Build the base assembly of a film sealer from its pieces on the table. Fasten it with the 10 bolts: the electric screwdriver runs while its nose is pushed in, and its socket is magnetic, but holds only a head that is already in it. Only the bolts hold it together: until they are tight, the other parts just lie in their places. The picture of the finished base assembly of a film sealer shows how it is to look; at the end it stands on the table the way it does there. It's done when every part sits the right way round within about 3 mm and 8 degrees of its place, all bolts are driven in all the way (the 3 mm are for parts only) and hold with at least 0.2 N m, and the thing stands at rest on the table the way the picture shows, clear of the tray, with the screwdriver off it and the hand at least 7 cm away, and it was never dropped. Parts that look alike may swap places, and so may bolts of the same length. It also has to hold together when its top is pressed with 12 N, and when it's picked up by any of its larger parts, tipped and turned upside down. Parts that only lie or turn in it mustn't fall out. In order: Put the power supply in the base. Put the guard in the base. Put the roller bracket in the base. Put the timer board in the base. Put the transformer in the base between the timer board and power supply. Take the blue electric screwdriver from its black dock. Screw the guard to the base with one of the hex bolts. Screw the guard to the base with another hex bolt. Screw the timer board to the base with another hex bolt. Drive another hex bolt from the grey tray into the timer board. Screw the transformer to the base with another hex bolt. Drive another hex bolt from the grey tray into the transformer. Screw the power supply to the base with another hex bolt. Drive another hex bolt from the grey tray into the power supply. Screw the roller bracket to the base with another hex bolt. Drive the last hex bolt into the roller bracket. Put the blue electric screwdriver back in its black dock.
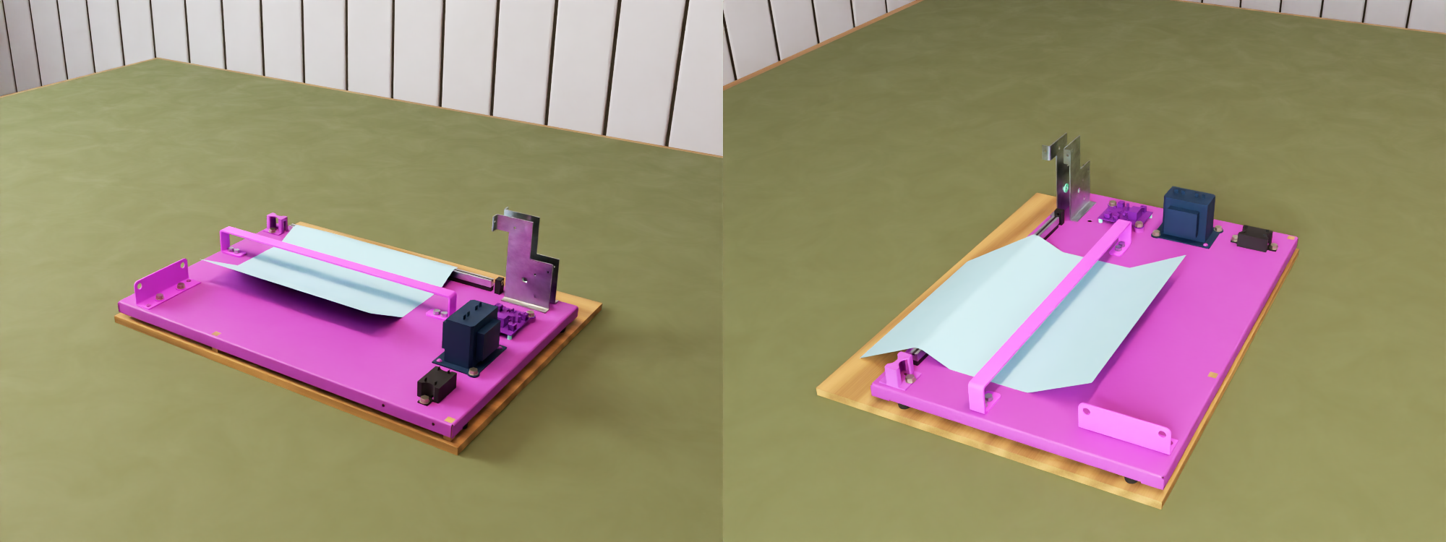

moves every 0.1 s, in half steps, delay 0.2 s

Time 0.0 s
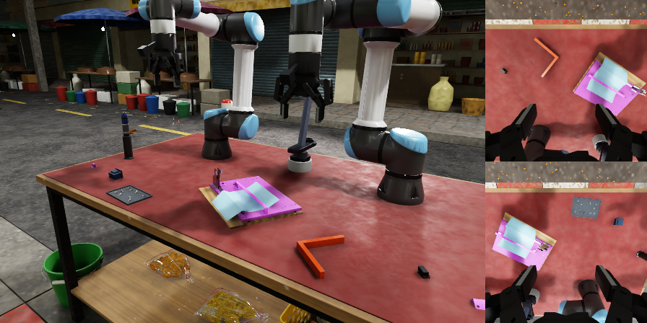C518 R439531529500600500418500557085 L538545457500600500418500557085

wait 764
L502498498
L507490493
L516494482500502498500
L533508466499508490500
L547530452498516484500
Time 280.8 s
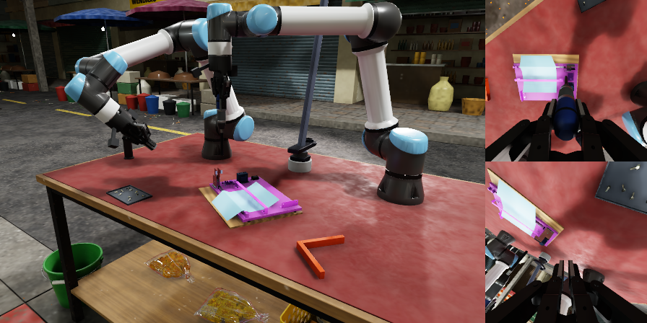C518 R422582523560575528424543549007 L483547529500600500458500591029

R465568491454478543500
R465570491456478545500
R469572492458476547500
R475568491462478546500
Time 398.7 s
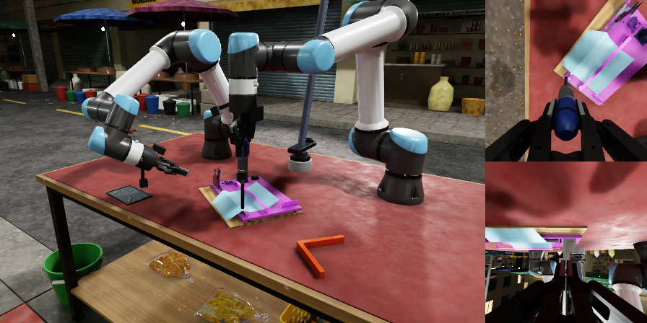C518 R451601517579548537458500591002 L501570472500600500544500590029

hold
L500498500
hold
L500498500
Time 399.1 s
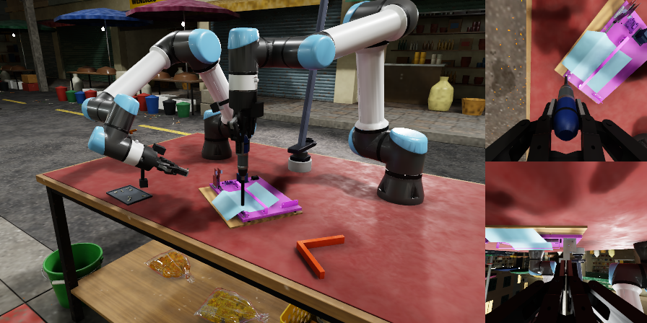C518 R451601517579548537458500591002 L502568472500600500544500590029

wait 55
L504494501
L508492501
L513494506
L519502509
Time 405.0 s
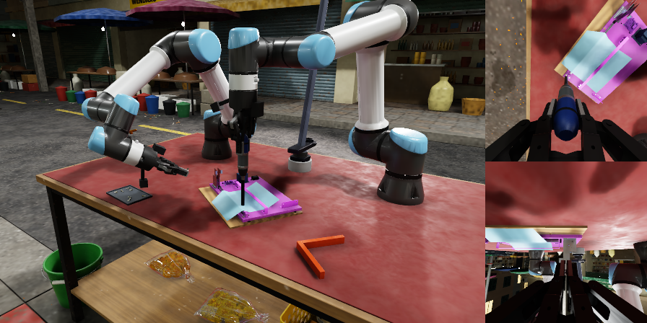C518 R451601517579548537458500591002 L502567472500600500544500590029

L519510509
L513514508
L507514505
L502508502
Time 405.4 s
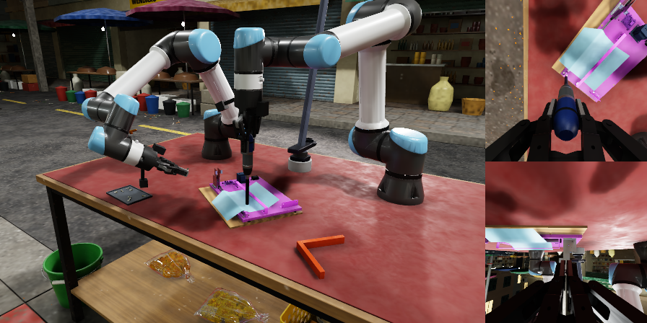C518 R451601517579548537458500591002 L505568473500600500544500590029

hold
hold
hold
hold
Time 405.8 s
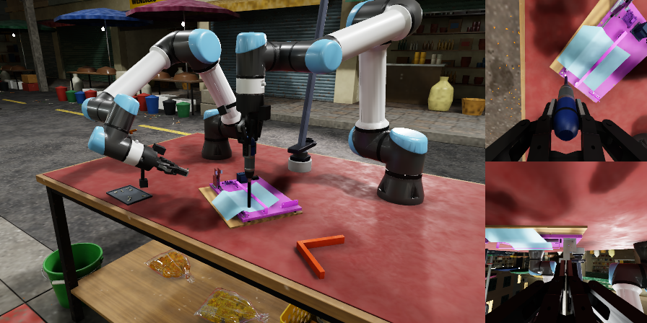C518 R451601517579548537458500591002 L506570474500600500544500590029

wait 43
L500500500
L498506498
L496510498
L498514498
L498514500
L498514500
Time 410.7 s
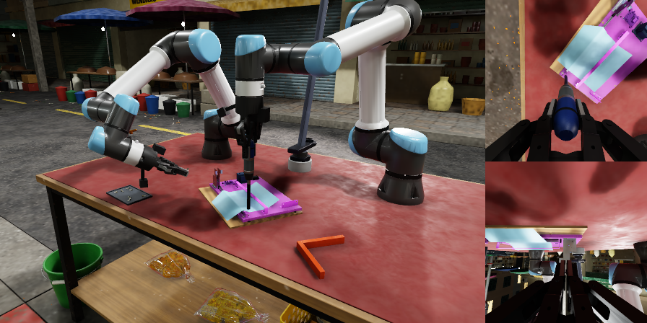C518 R451601517579548537458500591002 L506572474500600500544500590029

L498510500
L500510498
L500510500
L500510500
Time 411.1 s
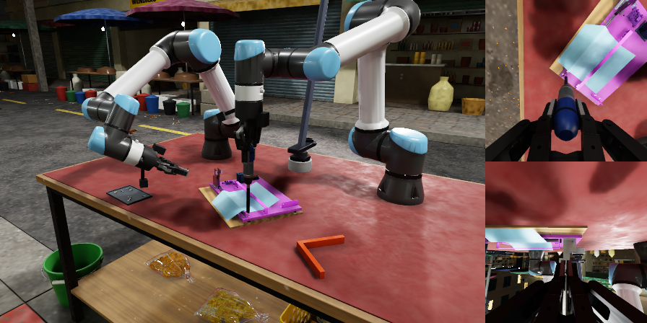C518 R451601517579548537458500591002 L506574473500600500544500590029

hold
L500506500
hold
hold
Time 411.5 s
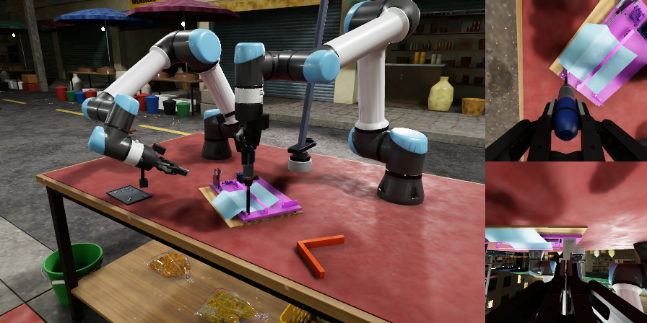C518 R451601517579548537458500591002 L506576473500600500544500590029

hold
hold
hold
hold
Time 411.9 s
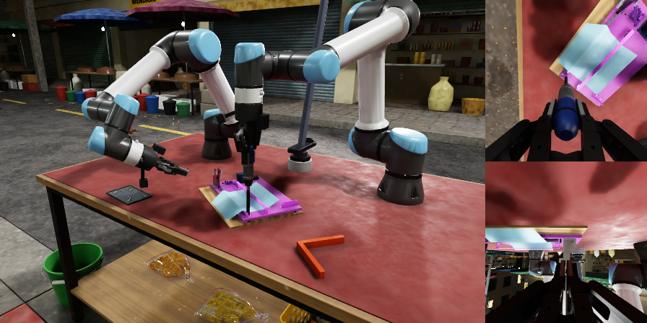C518 R451601517579548537458500591002 L506576473500600500544500590029

hold
hold
hold
L498498502
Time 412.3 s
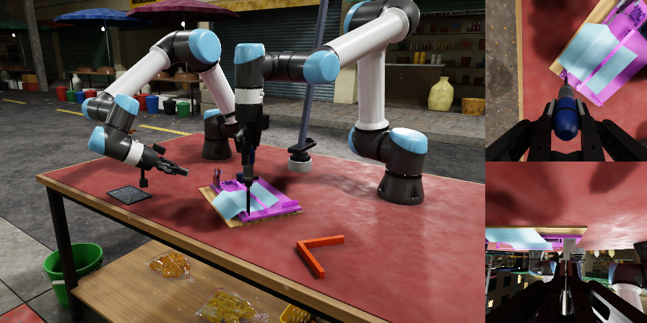C518 R451601517579548537458500591002 L506576473500600500544500590029

hold
hold
L500500500
hold
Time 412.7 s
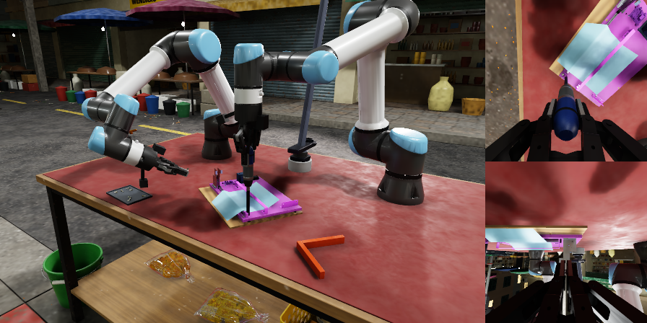C518 R451601517579548537458500591002 L505576474500600500544500590029

hold
L502502500
hold
L500504500
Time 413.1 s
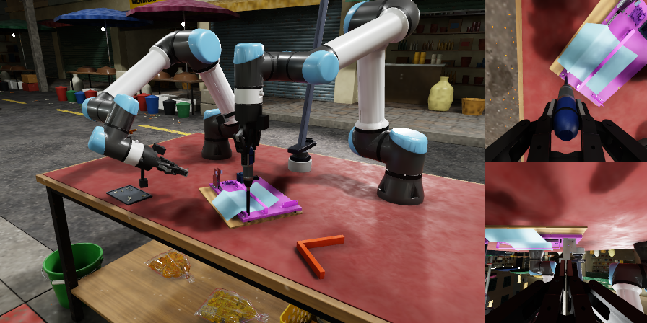C518 R451601517579548537458500591002 L505576474500600500544500590029

hold
L500508500
L500510500
hold
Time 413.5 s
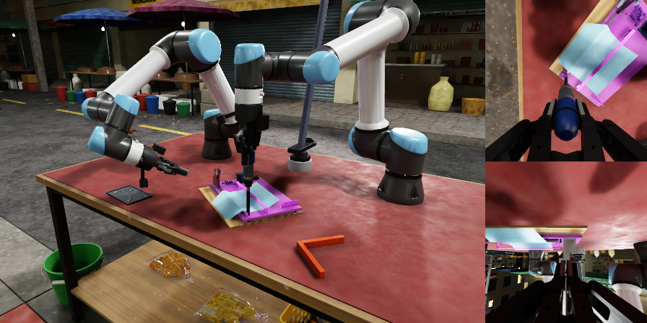C518 R451601517579548537458500591002 L506576474500600500544500590029

L500508500
hold
hold
hold
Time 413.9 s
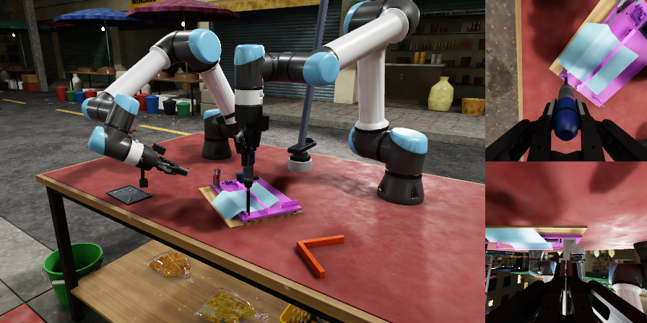C518 R451601517579548537458500591002 L506577473500600500544500590029

hold
L500508500
hold
L502508500
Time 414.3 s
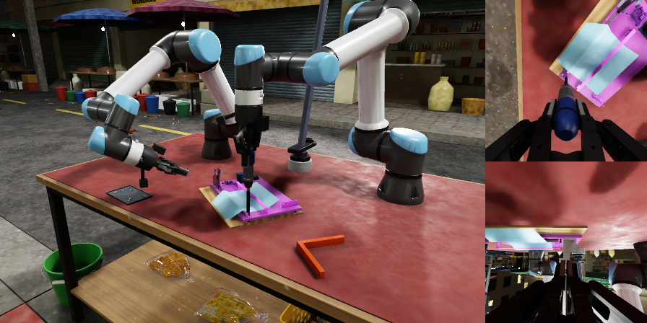C518 R451601517579548537458500591002 L506577473500600500544500590029

hold
hold
hold
L500508500
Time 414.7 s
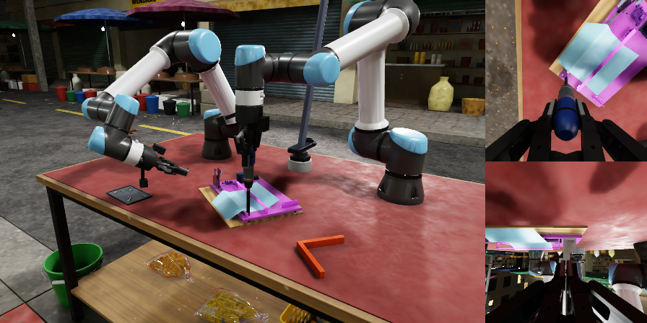C518 R451601517579548537458500591002 L506577473500600500544500590029

hold
hold
L500508502
hold
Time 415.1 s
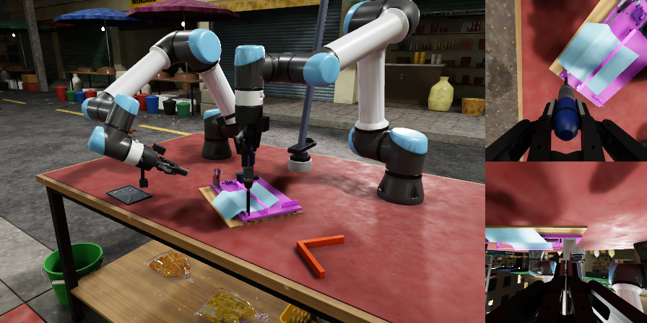C518 R451601517579548537458500591002 L506577473500600500544500590029

L502508500
hold
hold
hold
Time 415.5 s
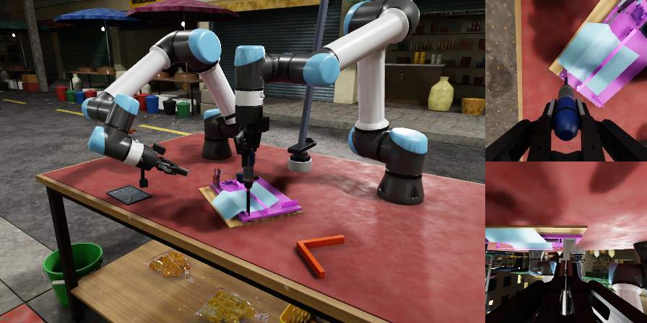C518 R451601517579548537458500591002 L506578473500600500544500590029

hold
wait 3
L500502500
L500496500
L500494500500498500500
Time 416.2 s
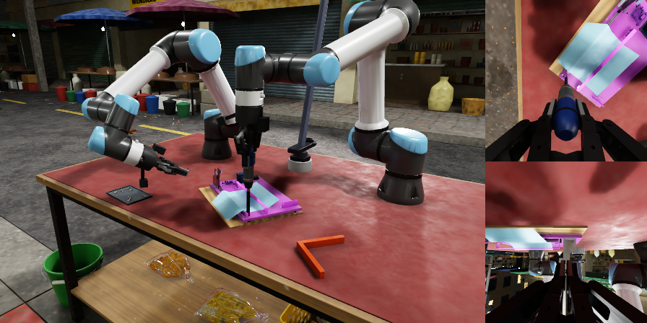C518 R451601517579548537458500591002 L506578473500600500544500590029

L500496500500494500500
L500494500500490500500
L498492500500488500500
L498492500500492500500
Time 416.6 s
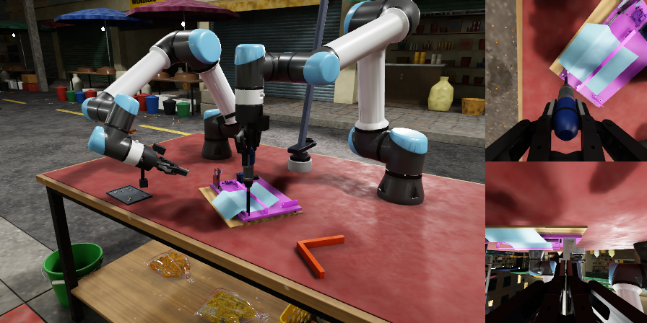C518 R451601517579548537458500591002 L506577473500600500542500591029

hold
L500498500
hold
hold
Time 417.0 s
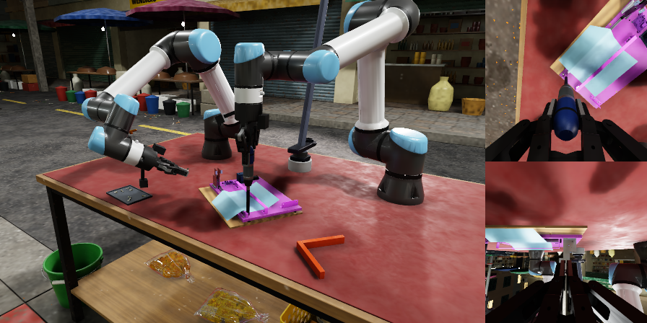C518 R451601517579548537458500591002 L505576473500600500537500593029

L500496500
L500492500
L502486500
L504480501
L502476500
L500474502
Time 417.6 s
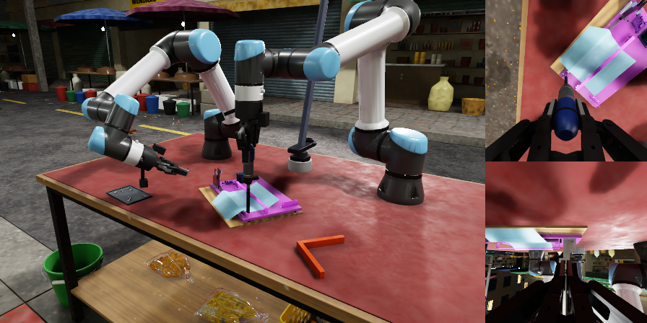C518 R451601517579548537458500591002 L506574473500600500537500593029

L500474502
L500478500
L500486500
L500492500
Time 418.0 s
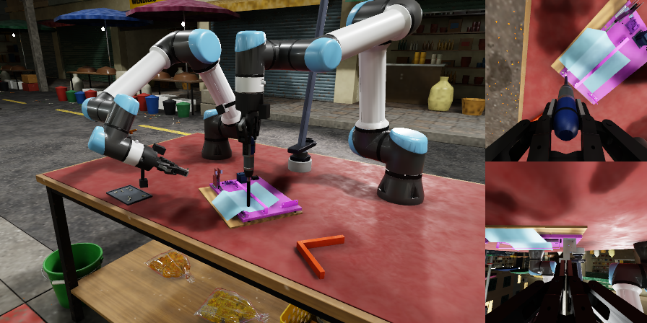C518 R451601517579548537458500591002 L506569474500600500537500593029

hold
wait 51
L500496500
L498486502
L491472509500502500500
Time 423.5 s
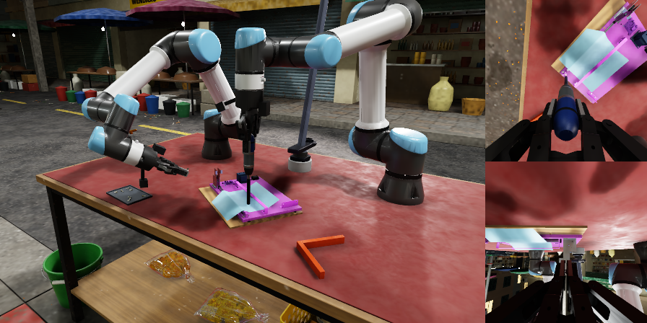C518 R451601517579548537458500591002 L506567474500600500537500593029

L477460521500508500500
L461452535500514500500
L447450552500520500500
L436452562500524500500
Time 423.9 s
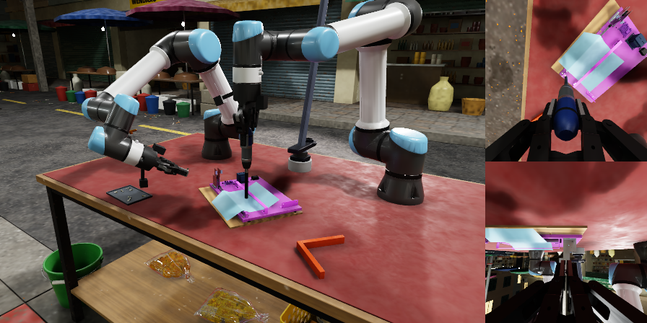C518 R451601517579548537458500591002 L503562476500600500540500592029

L431458566502524500500
L429464565502524500500
L425470565502524500500
L425478563502524500500
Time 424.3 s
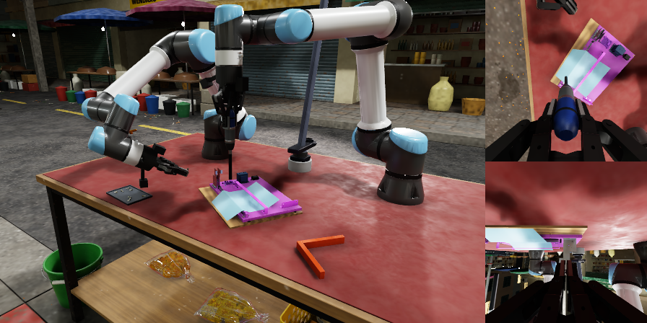C518 R451601517579548537458500591002 L490552489500600500554500584029

L425480565502524500500
L425482567500524502500
L425488565500524502500
L430498560502522500500
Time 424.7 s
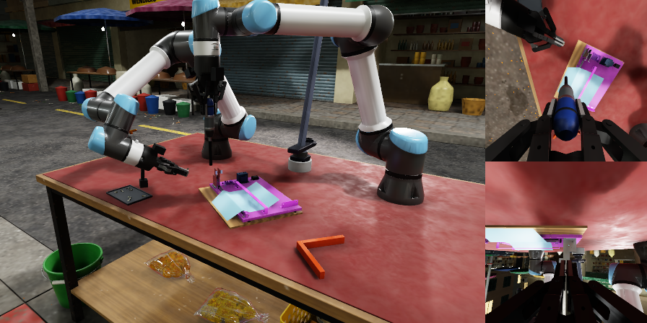C518 R451601517579549537458500591002 L474546503501600500569499572029

L437508552502520500500
L449514540500514502500
L467518524500508502500
L484514512
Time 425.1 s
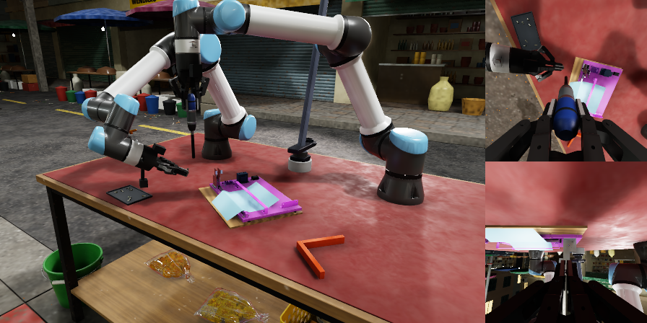C518 R451601517579549537458500591002 L458546516501600500580499560029

L496508503
L500500500
hold
hold
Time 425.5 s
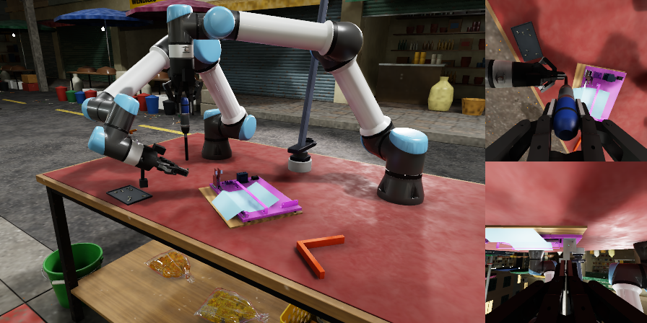C518 R451601517579548537458500591002 L454549520500600500582500557029

hold
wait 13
L500502498
L499506494
L499510494
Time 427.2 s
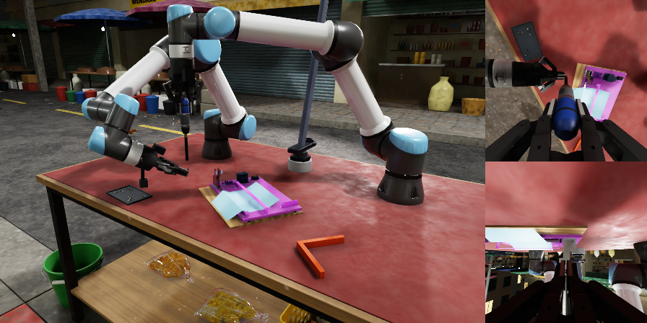C518 R451601517579548537458500591002 L454549520500600500582500557029

L501514496
L502516496
L502516496
L502514498
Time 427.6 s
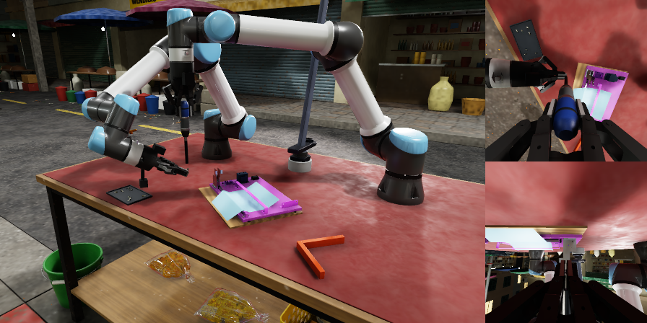C518 R451601517579548537458500591002 L454552519500600500582500557029

L500510500
L500506500
L500502500
hold
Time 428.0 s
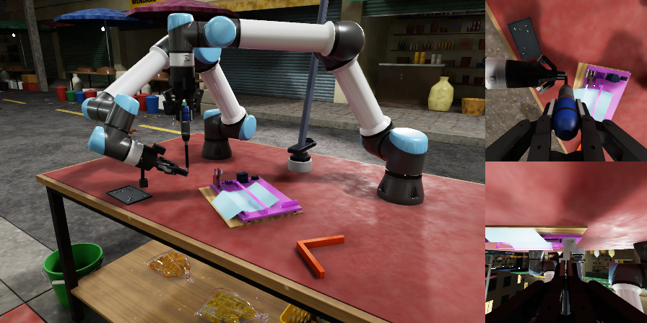C518 R451601517579548537458500591002 L454555518500600500582500557029

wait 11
L502500500
hold
hold
L500498500
hold
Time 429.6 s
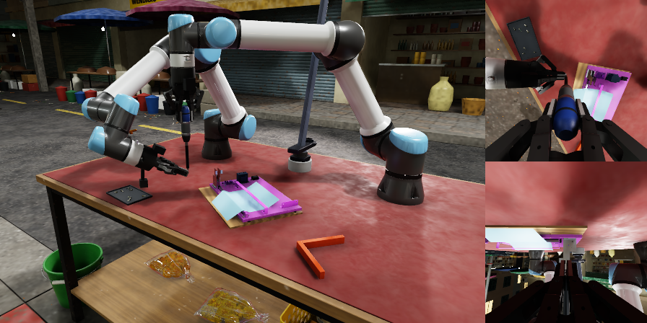C518 R451601517579548537458500591002 L454555518500600500582500557029

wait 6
L500500500
L500504500
L500504498
hold
hold
hold
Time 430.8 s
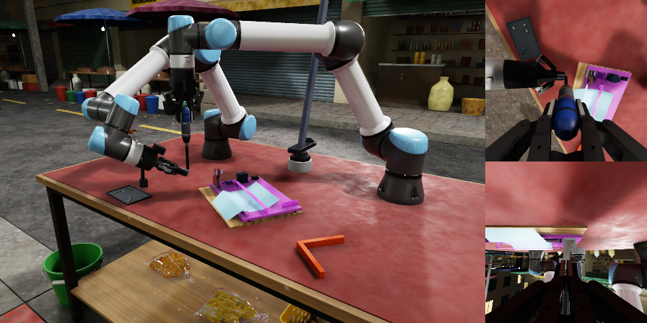C518 R451601517579549537458500591002 L454556518500600500582500557029

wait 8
R500500500500500500504
hold
hold
hold
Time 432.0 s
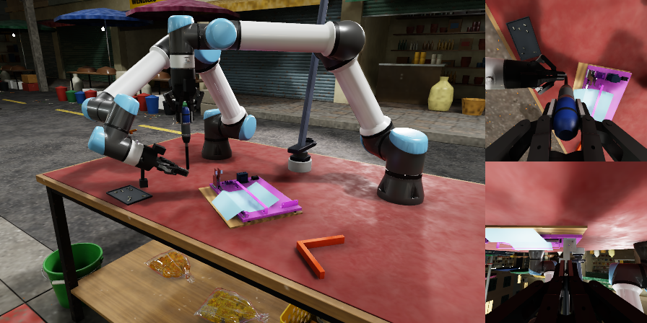C518 R451601517579548537458500591012 L454556518500600500582500557029

hold
hold
hold
hold
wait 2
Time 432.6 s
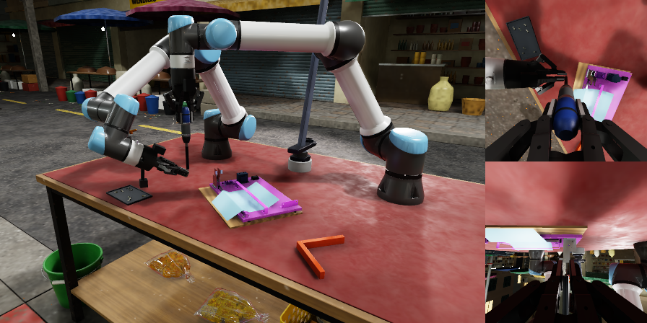C518 R451601517579548537458500591010 L454556518500600500582500557029

hold
hold
hold
hold
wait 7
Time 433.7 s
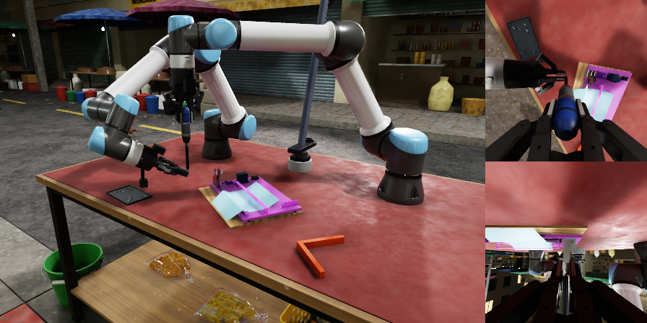C518 R451601517579548537458500591010 L454556518500600500582500557029

hold
hold
hold
hold
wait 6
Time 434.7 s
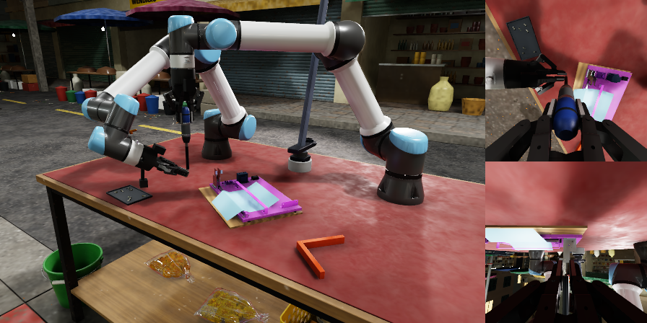C518 R451601517579548537458500591010 L454556518500600500582500557029

hold
R494500497 L500496500
R487502494 L500492500
R477500491 L504478502
R468496486 L509460505
R459490487488494498500 L527448512
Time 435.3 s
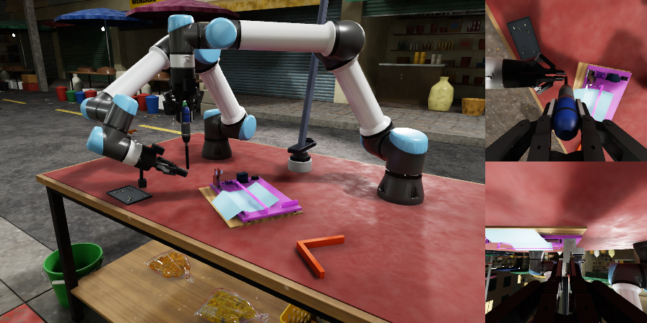C518 R450602516579548537458500591010 L454555518500600500582500557029

R455484490468486496500 L550448521500502500500
R452482494452480496500 L573462530500504500500
R450484500444474497500 L588484538500504500500
R449486506442470499500 L596510541500504498500
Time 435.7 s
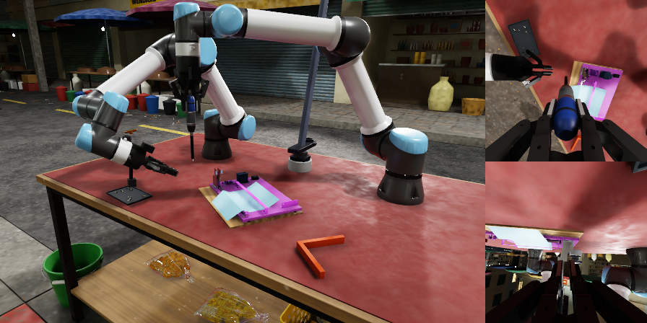C518 R441599514578551535454511588010 L460546521499600500583500556029

R448490509441468501500 L596530541500504498500
R446494513441468501500 L586550539500504498500
R448498515443466503500 L572564535500504500500
R450502516445464507500 L553574525500504500500
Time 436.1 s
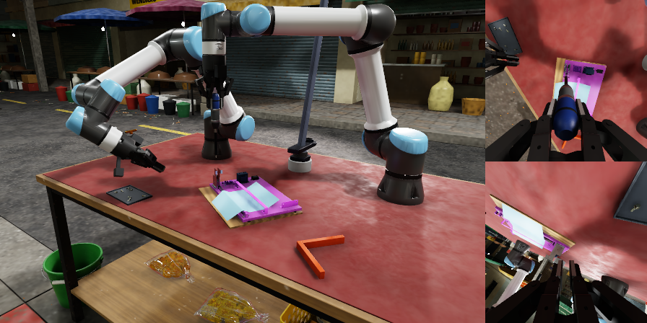C518 R430596514573563526437546563010 L480547529500600501584500554029

R452502516446462509500 L536576517
R453504518450462510500 L519562509500502498500
R453506518452460510500 L508540503
R452512516452458514500 L502520502
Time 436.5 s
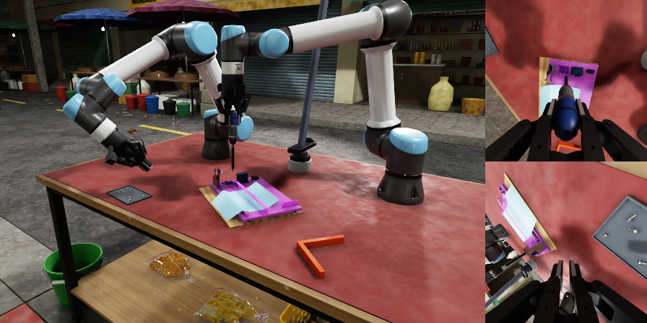C518 R418597518565575516424562520010 L493564535499600501586500551029

R452516514454458516500
R454518514456456516500 L500498500
R456520514457456519500
R458524515461454521500
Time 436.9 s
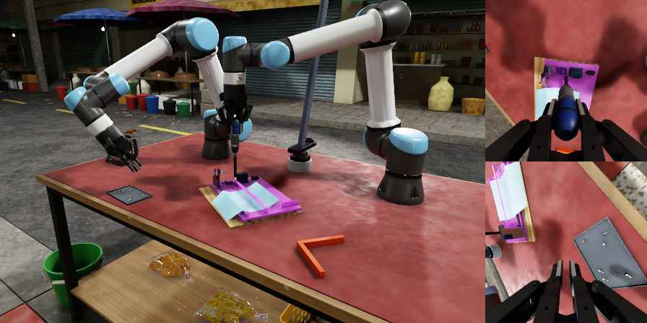C518 R408599522554584505420554474010 L494569536500600501586500551029

R458526517463454521500
R460530515465454524500
R466534512466452526500
R477536509473458523500
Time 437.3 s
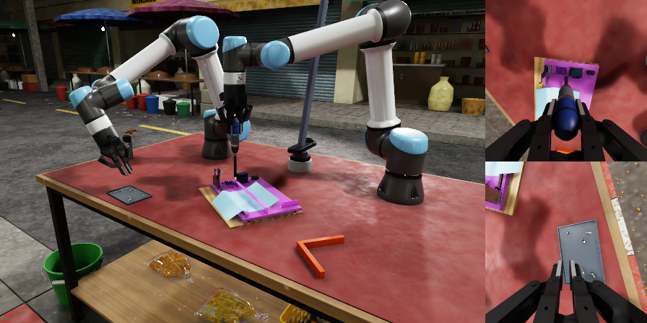C518 R398604525542591496431529434010 L494569536500600501586500551029

R487538504479468520500
R496534501488480513500
R500522500495492505500
R502512498
